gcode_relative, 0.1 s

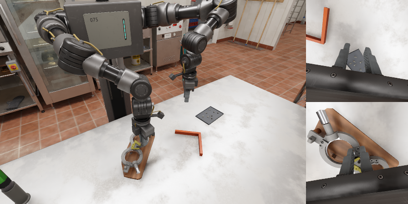R 542 16 56, 0 -2 -100, 97 24 0, 14. L 429 300 152, 0 0 -100, -90 43 0, 32. Base. Camera 1018 -119 642, -75 29 -59, 38 93 -2

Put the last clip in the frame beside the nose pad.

T1 G91 G1 X-0.2 Y0.5 Z-1.1 A0.0 B0.0 C0.0 S11.1
